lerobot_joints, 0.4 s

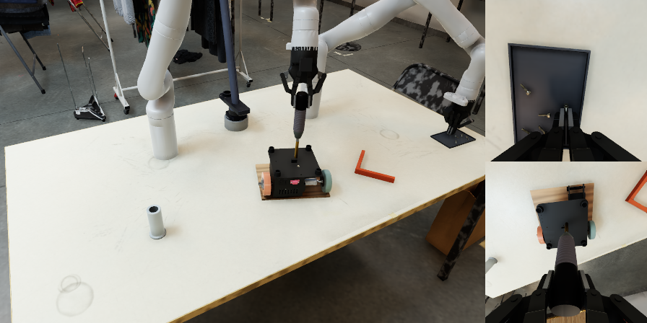R joints 43 23 -16 82 27 76 85, 419 -5 307, 29 -16 -94, 50 87 1, 33. L joints -48 54 -5 75 6 52 130, 472 743 28, 0 0 -100, -100 -2 0, 2. Camera 1190 -627 787, -71 39 -59, 48 88 1
{"right_j1.pos": 43.1, "right_j2.pos": 23.0, "right_j3.pos": -16.5, "right_j4.pos": 82.1, "right_j5.pos": 26.6, "right_j6.pos": 76.4, "right_j7.pos": 85.3, "right_grip.pos": 39, "left_j1.pos": -47.9, "left_j2.pos": 54.2, "left_j3.pos": -5.4, "left_j4.pos": 74.5, "left_j5.pos": 5.6, "left_j6.pos": 51.7, "left_j7.pos": 129.8, "left_grip.pos": 2}

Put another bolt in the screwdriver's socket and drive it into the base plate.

{"right_j1.pos": 43.1, "right_j2.pos": 23.3, "right_j3.pos": -16.4, "right_j4.pos": 82.9, "right_j5.pos": 26.8, "right_j6.pos": 75.4, "right_j7.pos": 84.8, "right_grip.pos": 28, "left_j1.pos": -47.9, "left_j2.pos": 54.2, "left_j3.pos": -5.4, "left_j4.pos": 74.6, "left_j5.pos": 5.7, "left_j6.pos": 51.6, "left_j7.pos": 129.8, "left_grip.pos": 0}
